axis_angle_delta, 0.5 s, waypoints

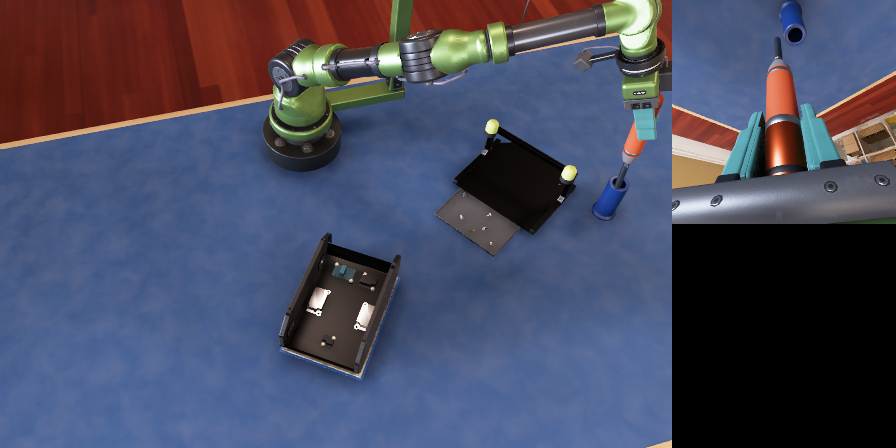R 356 522 282, 25 34 -91, -82 57 -1, 35. Camera 962 -178 1086, -55 15 -82, 26 97 0

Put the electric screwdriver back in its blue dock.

position: -1.5 2.8 -4.5; rotation: -0.20 0.24 0.95 2.9; gripper: 0.0
